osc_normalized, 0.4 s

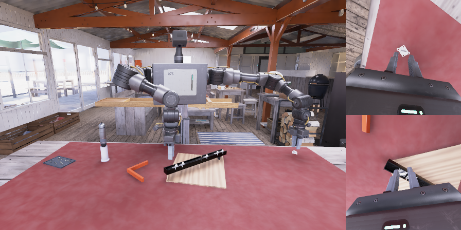R 498 -100 106, 0 0 -100, -95 32 0, 23. L 337 710 46, 0 0 -100, 100 6 0, 28. Base. Camera 1359 -188 527, -96 11 -24, 11 99 0

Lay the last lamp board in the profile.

[0.000, 0.000, 0.000, 0.000, 0.000, 0.000, 0.57, -0.001, 0.003, -0.128, 0.000, 0.000, 0.000, 0.50, 0.000, 0.000, 0.000]
